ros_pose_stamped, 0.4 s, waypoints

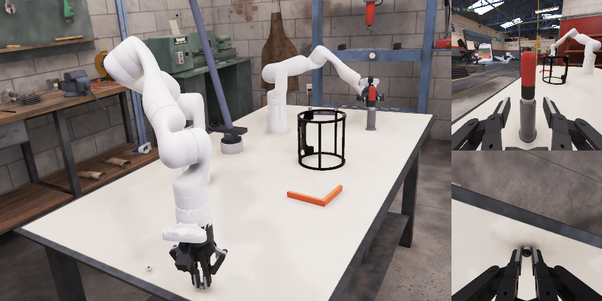R 432 -797 31, 0 0 -100, -95 -32 0, 15. L 450 561 128, 32 -95 0, -95 -32 0, 54. Camera 917 -1345 588, -54 77 -34, 83 55 -8
right_pose: {position: {x: 0.4320, y: -0.7968, z: 0.0305}, orientation: {x: -0.814, y: 0.581, z: -0.001, w: 0.001}}
right_gripper: {position: 0.0152}
left_pose: {position: {x: 0.4500, y: 0.5611, z: 0.1277}, orientation: {x: 0.574, y: -0.411, z: 0.576, w: 0.412}}
left_gripper: {position: 0.0538}

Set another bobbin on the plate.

right_pose: {position: {x: 0.4325, y: -0.7879, z: 0.0485}, orientation: {x: -0.815, y: 0.579, z: -0.001, w: 0.001}}
right_gripper: {position: 0.0083}
